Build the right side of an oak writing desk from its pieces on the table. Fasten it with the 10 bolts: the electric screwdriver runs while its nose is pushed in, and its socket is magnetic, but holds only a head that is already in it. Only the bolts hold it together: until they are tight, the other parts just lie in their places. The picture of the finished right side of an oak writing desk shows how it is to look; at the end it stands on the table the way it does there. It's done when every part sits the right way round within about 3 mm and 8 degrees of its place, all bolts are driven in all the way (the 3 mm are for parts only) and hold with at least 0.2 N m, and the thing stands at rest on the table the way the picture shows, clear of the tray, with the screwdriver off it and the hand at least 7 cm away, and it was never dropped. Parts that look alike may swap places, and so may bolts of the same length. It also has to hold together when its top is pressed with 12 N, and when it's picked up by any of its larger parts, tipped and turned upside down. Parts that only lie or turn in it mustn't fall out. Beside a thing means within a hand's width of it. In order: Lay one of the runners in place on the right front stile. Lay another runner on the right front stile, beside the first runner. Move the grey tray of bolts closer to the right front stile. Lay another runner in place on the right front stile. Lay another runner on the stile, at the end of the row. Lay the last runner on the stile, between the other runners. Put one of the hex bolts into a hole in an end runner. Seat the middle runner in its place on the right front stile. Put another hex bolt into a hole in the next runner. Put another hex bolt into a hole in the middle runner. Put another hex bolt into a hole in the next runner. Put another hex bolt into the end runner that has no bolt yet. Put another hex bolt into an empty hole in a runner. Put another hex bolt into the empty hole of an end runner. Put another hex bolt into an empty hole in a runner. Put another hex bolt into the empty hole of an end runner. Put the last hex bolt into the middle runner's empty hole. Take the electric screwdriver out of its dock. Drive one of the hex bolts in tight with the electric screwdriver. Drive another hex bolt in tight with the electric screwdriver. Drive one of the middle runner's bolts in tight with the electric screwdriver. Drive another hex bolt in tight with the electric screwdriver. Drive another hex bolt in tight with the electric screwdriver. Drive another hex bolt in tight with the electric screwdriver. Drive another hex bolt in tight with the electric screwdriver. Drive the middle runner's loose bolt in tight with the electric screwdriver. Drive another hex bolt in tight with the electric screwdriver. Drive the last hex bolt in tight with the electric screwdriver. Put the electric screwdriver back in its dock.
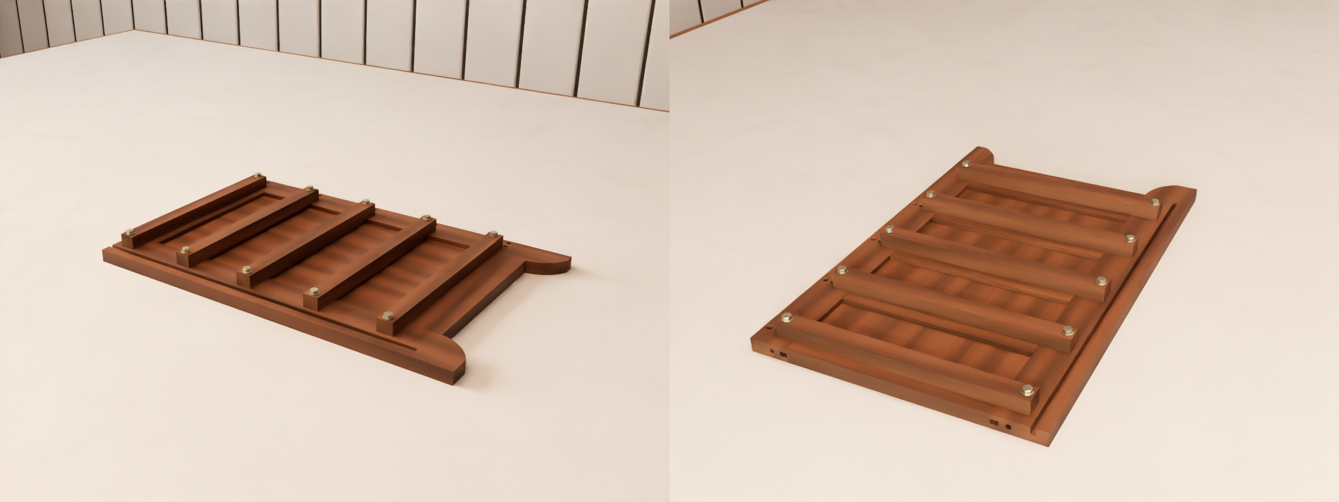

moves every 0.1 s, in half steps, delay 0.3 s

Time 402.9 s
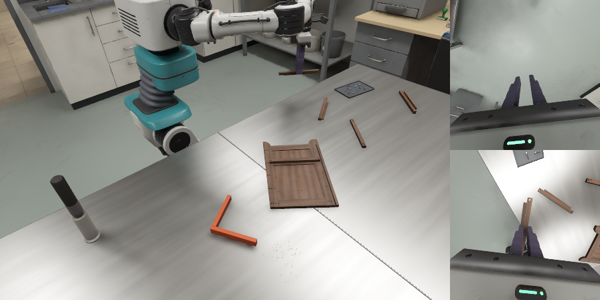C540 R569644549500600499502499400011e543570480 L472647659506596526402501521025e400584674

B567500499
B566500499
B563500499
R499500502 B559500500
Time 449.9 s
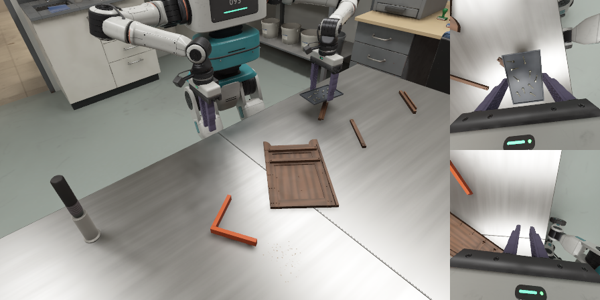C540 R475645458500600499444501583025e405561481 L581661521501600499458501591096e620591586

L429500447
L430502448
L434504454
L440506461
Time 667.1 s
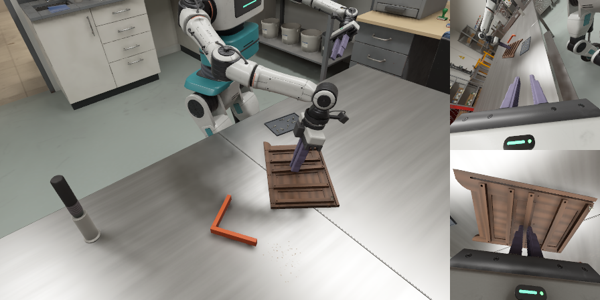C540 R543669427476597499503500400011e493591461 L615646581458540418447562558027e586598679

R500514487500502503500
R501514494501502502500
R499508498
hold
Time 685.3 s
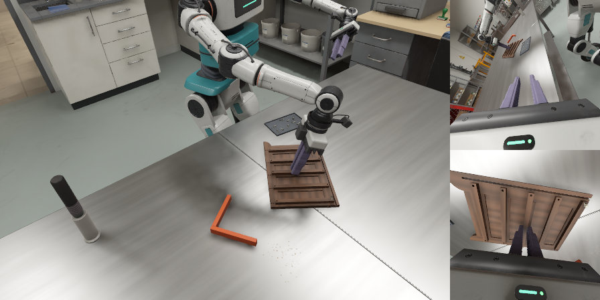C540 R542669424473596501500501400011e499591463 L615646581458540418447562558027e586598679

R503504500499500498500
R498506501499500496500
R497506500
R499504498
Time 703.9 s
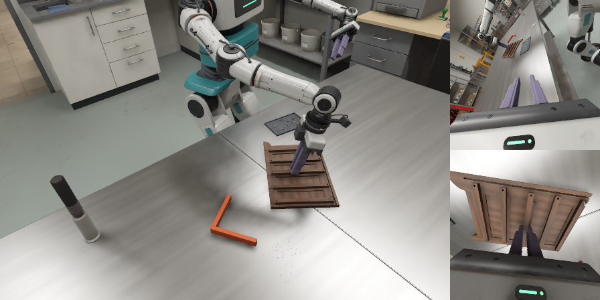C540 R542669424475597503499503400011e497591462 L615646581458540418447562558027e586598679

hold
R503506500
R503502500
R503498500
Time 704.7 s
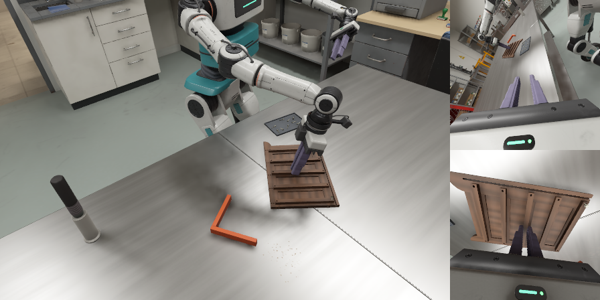C540 R542670424474597502500502400011e498591463 L615646581458540418447562558027e586598679

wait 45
R500498500
R500494500
R500492500
R502496499501500502500
hold
R501504502500500497500
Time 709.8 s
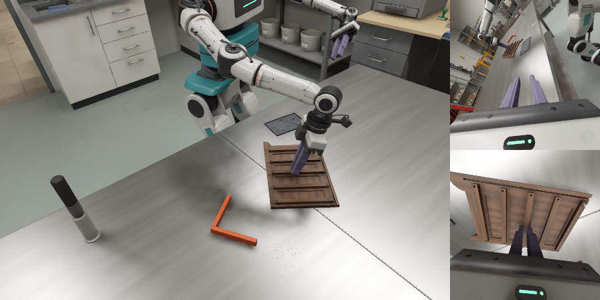C540 R543669424475597502500502400011e498591463 L615646581458540418447562558027e586598679

R500506500
R499506498500500497500
R500504500
R498504501
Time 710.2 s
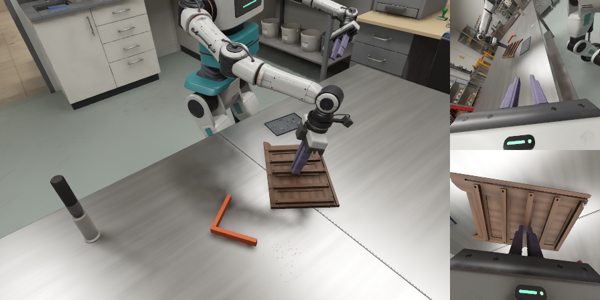C540 R543669424475597503500503400011e498591463 L615646581458540418447562558027e586598679

R498506501
R497506500
R497504500
R497502500
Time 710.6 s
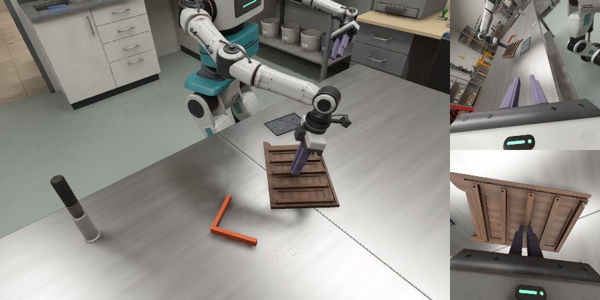C540 R543670424477597503500503400011e497591462 L615646581458540418447562558027e586598679

R498500501
hold
hold
hold
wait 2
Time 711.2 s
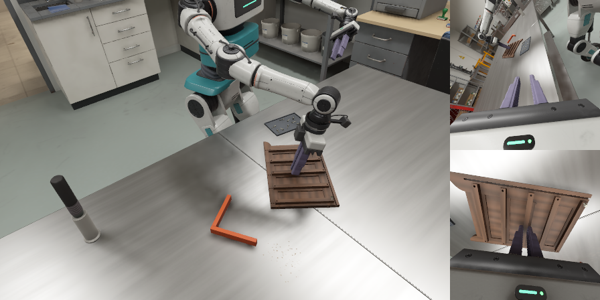C540 R542670424476597503500503400011e497591462 L615646581458540418447562558027e586598679

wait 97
R500502500501500502500
R500504500
R500504500
R500506500
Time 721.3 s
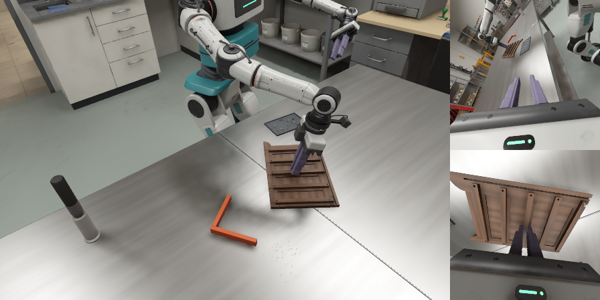C540 R542670424476597503500503400011e498592463 L615646581458540418447562558027e586598679

hold
R499504498
R500502500
R500500500
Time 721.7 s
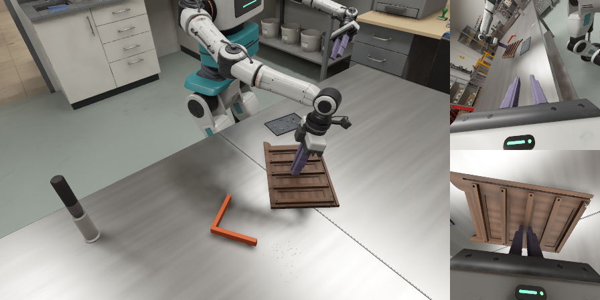C540 R542670424475597503500503400011e498592463 L615646581458540418447562558027e586598679

hold
hold
hold
hold
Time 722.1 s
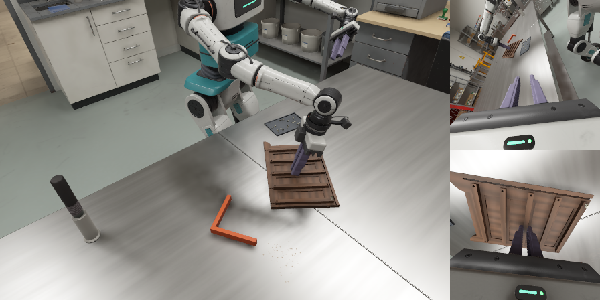C540 R542670424475597503500503400011e498592463 L615646581458540418447562558027e586598679

hold
hold
hold
hold
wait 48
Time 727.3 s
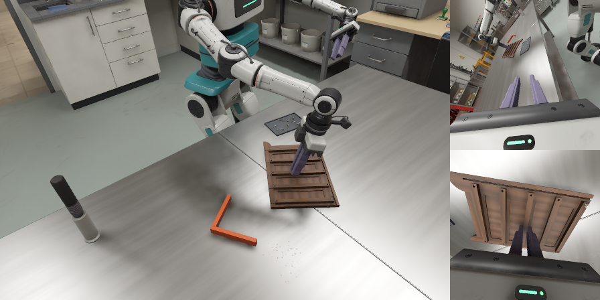C540 R542670424475597503500503400011e498592463 L615646581458540418447562558027e586598679

hold
hold
hold
hold
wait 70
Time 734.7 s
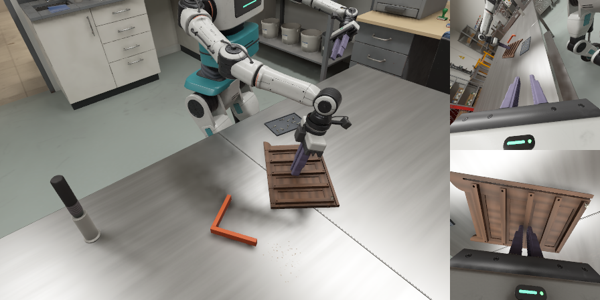C540 R542670424475597503500503400011e498592463 L615646581458540418447562558027e586598679

hold
hold
R500500500500500500514
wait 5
R500492500502498499500
R500470503502496496500
R504454515505492491489
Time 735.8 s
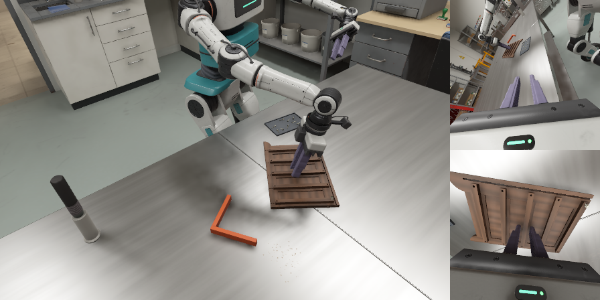C540 R542670424475597503500503400025e498592463 L615646581458540418447562558027e586598679

R508452539510484484500
R510460561514478479500
R513470571516476475500
R515480574517476474500
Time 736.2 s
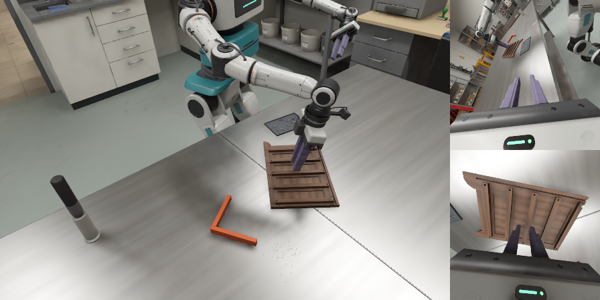C540 R543662428482598506508507401025e489589459 L615646581458540418447562558027e586598679

R514488576519476475500
R514492576517476476500
R514494576517476476500
R512496577517476476500
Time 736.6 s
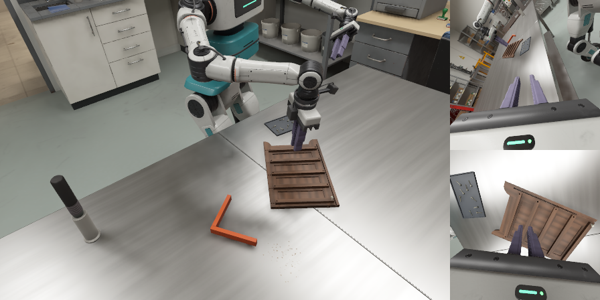C540 R546657444499599515528514405014e475589455 L615646581458540418447562558027e586598679

R512496577519476475500
R513494574519476475500
R511498573516478475500
R513500574516478475500
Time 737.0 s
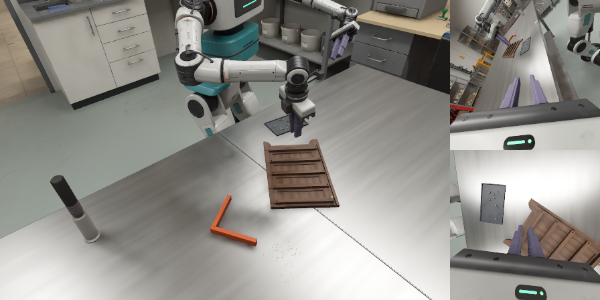C540 R548656459512596526546518413014e468590455 L615646581458540418447562558027e586598679

R513498574517476476500
R514498573516476475500
R513502571516476475500
R512506570516476475500
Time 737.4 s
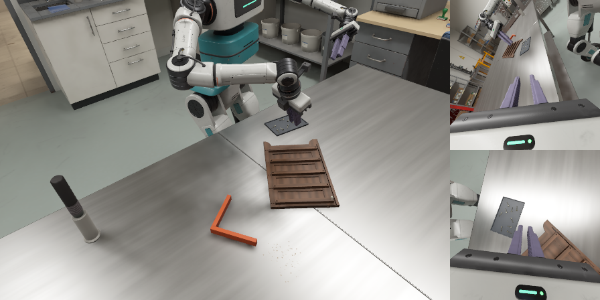C540 R550655475523589540564517425014e461593455 L615646581458540418447562558027e586598679

R512512570516476475500
R511518568514476476500e502524506
R511524563515478478500
R509530554514480479500
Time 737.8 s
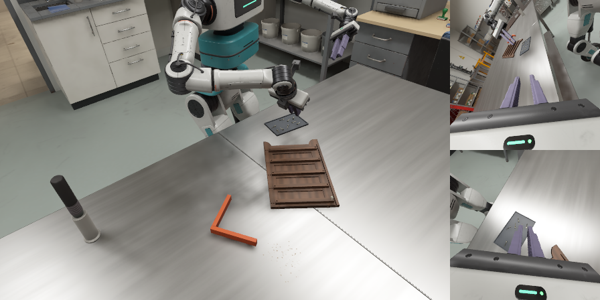C540 R553657492531576557581510442014e458599457 L615646581458540418447562558027e586598679

R507536538511482481500
R502538522509486485500
R500536510507490489500
R498530504
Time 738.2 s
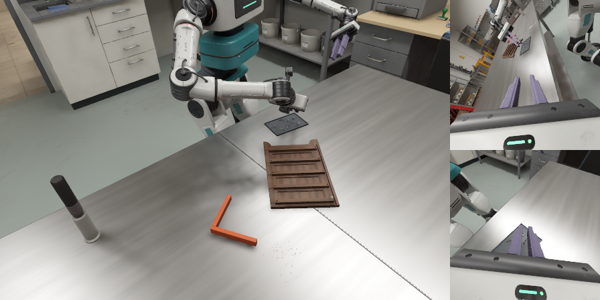C540 R555662503533566568589502455014e460604459 L615646581459540418447562558027e586599679

R497524500500498497500
R499516498
hold
R500502500
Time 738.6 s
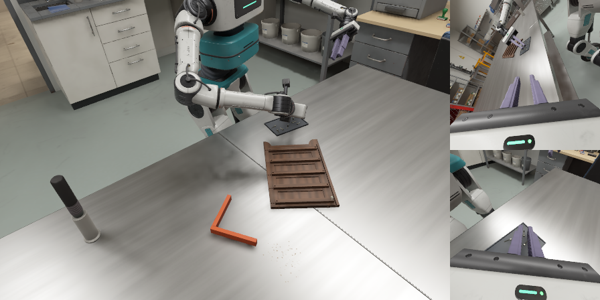C540 R555670505532561573592498461014e461610461 L615646581458540418447562558027e586599679

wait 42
R500500500500500500496
hold
hold
R498500501500500500506
R497502502500500500514
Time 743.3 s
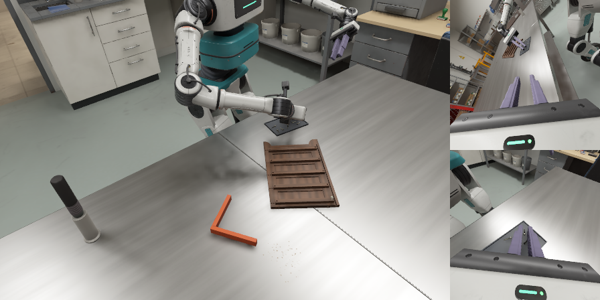C540 R555671505532561573592498461014e462611462 L615646581458540418447562558027e586599679

R497504500
R499504498
R502504499500500500486
hold
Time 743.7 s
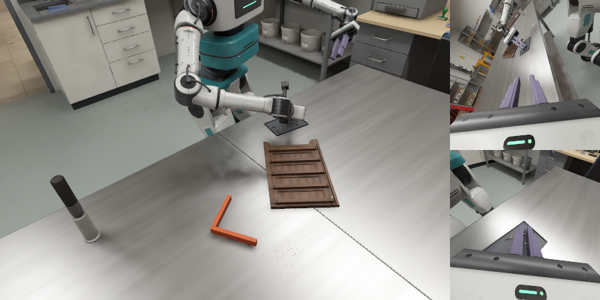C540 R555671505532561573592498461013e461611462 L615646581458540418447562558027e586599679

R500502500
R500502500500500500488
hold
hold
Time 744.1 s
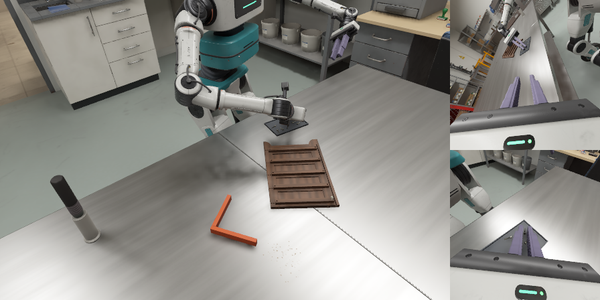C540 R555672505532561573592498461009e461612462 L615646581458540418447562558027e586599679

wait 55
R500488500498500501500
R500466500496500501500
R502448486487498503500
R503442465477494506500
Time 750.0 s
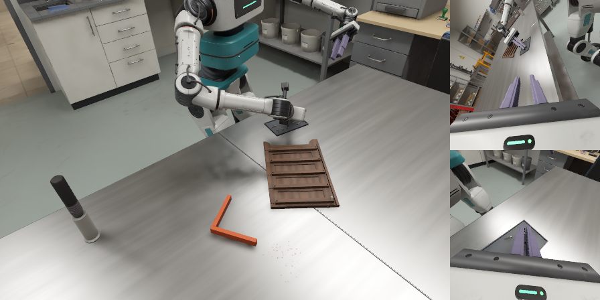C540 R555672505532561573592498461006e461612462 L615646581458540418447562558027e586599679

R504448443471494508500
R505462429468494508500
R506476421466492509500
R508484417466492509500
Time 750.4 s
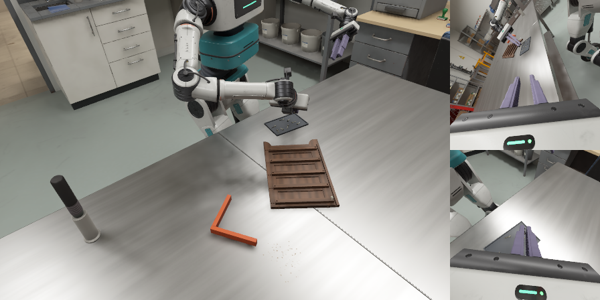C540 R555660498528573562593495464006e462603458 L615646581458540418447562558027e586599679

R509488414465494507500
R507494413465494507500
R507496413465494507500
R510496413465494507500
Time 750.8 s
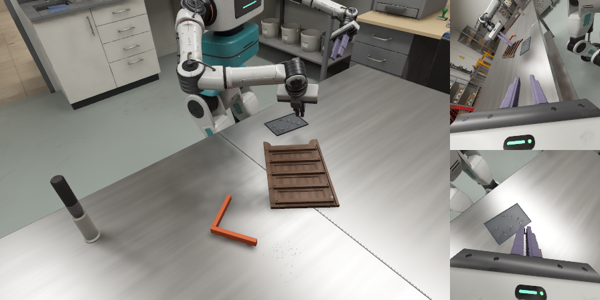C540 R557655480520588543595492471006e469596456 L615646581458540418447562558027e586599679

R510498416465494507500
R508500417463494509500
R507500415463494509500
R509498414465494507500
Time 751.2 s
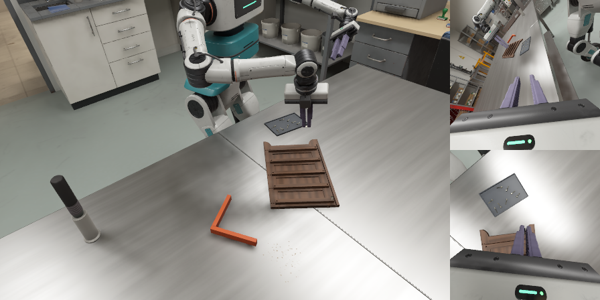C540 R559654461513597519597491478006e476592456 L615646581458540418447562558027e586599679

R508500417465492507500
R506502417465492507500
R507504415465494507500
R509506414465494507500
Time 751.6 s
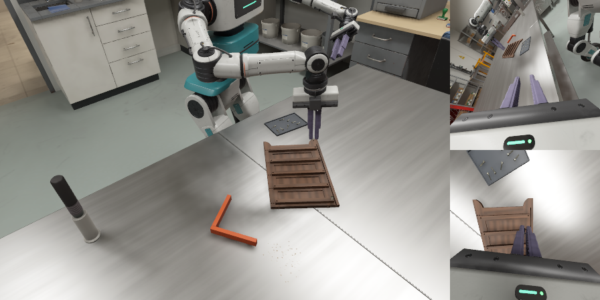C540 R561654442506600493599493485006e482589456 L615646581458540418447562558027e586599679

R508510417467494506500
R509512424468494505500
R508516435471494505500
R506522449475494504500
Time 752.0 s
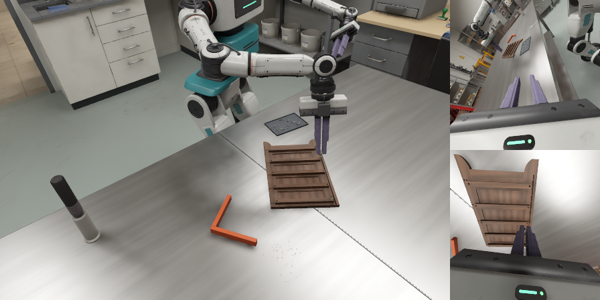C540 R562655426502596471599495491006e486588457 L615646581458540418447562558027e586599679

R504530463481496505500
R504534479487498503500
R504530492493498501500
R500524497
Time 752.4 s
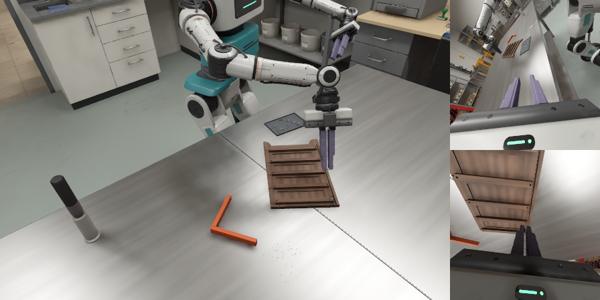C540 R564660412499587451600499496006e492590460 L615646581458540419447562558027e586599679

R500514500
hold
hold
hold
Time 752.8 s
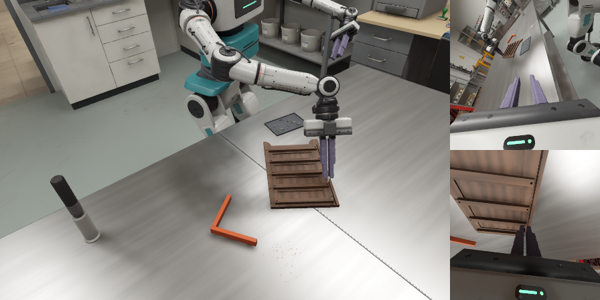C540 R564665411499586448600499497006e493592461 L615646581458540419447562558027e586599679

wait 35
R500502500
R501506502
R501510502
R500508500
hold
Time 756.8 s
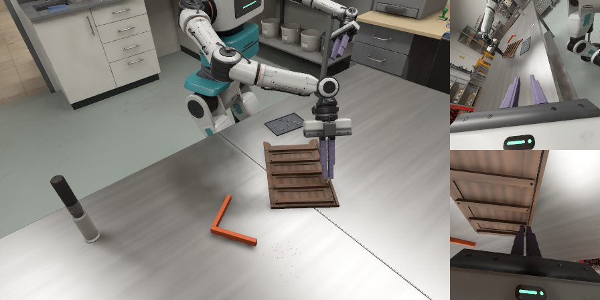C540 R564666411500586449600499497006e493593461 L615646581458540418447562558027e586599679

hold
R502502499
hold
R501504502
R500504503
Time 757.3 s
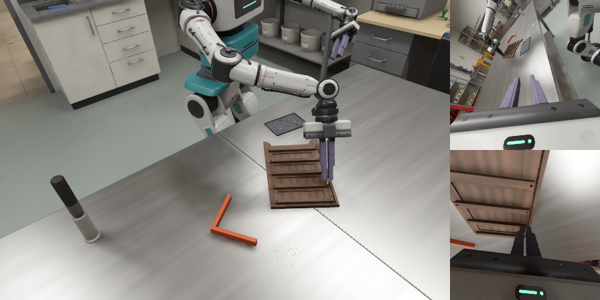C540 R564667411499586448600499497006e493593461 L615646581458540418447562558027e586599679

R497506502
hold
R496506498
R499508498
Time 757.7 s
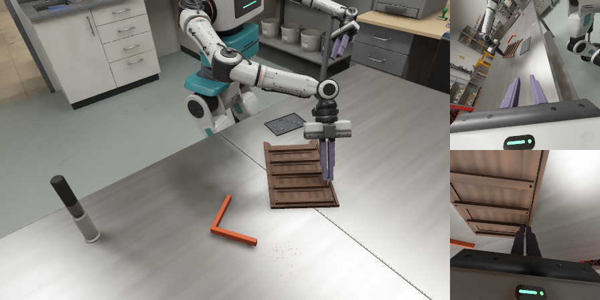C540 R564667411500585448600498497006e493593461 L615646582458540418447562558027e586599679

hold
hold
hold
hold
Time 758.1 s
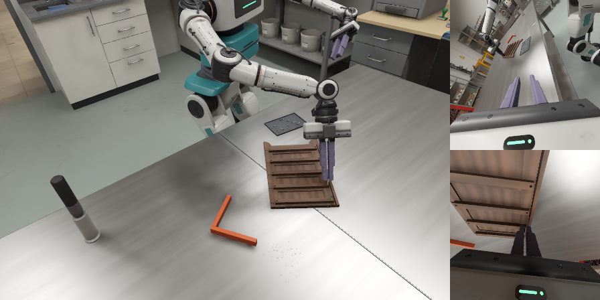C540 R564668411500585448600498497006e493594461 L615646582458540418447563558027e586599679

hold
hold
hold
Re502490499
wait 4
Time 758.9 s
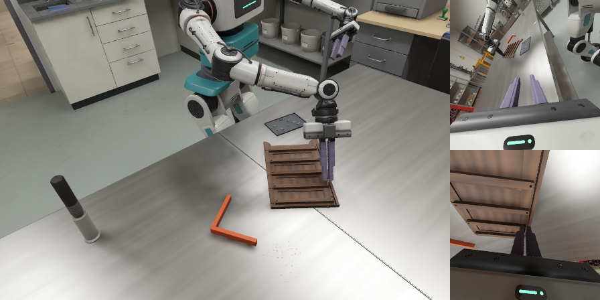C540 R564668411500585448600499497006e494593461 L615646582458540418447563558027e586599679

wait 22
R497502500502502499500
R494498499
R496496498500502500500
hold
hold
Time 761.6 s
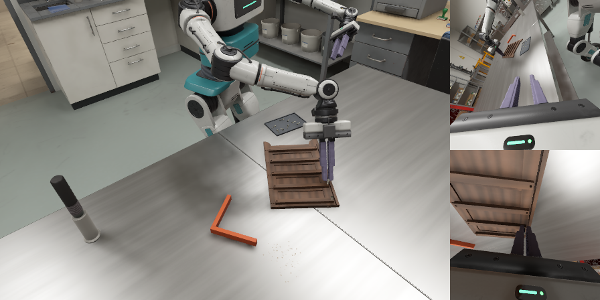C540 R564668411500586448600498496006e493592461 L615646581458540418447562558027e586599679

hold
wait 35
R500500500500502500500
R501496502499506496500
R501494502497512492500
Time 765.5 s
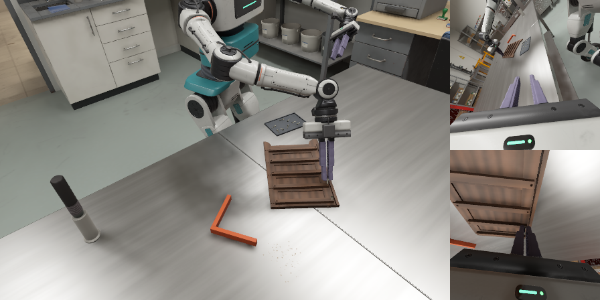C540 R564667411500585448600498496006e493592461 L615646581458540418447562558027e586599679

R501496502497516490500
R504498502497514490500
R503498500498510494500
hold
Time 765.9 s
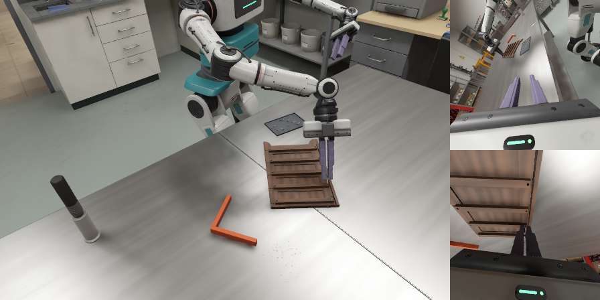C540 R564666411499585447599494489006e493592461 L615646581458540418447562558027e586599679

hold
hold
hold
hold
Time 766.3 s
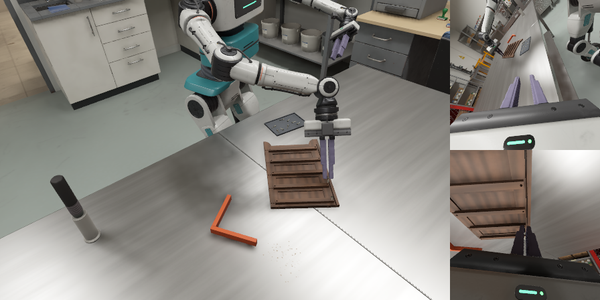C540 R564666412499584446598490483006e493592461 L615646581458540418447562558027e586599679

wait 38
R500504500
R499510498
R499512498
R500508500
R500504500
R502502499
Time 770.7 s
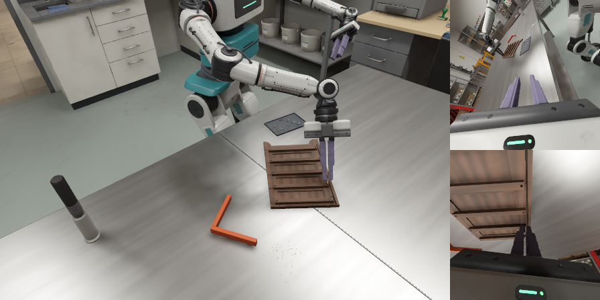C540 R564667411499584446598490483006e493592461 L615646581458540418447562558027e586599679

hold
hold
R500502503
hold
